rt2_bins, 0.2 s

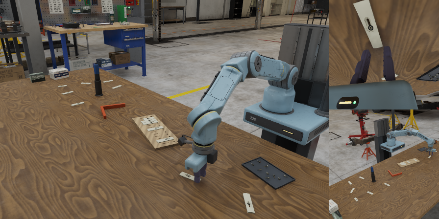R 745 124 27, -1 4 -100, -97 -26 0, 28. Base. Camera 1272 573 551, -58 -71 -40, -77 63 0

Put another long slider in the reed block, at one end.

0 128 128 123 128 128 128 157 128 128 128
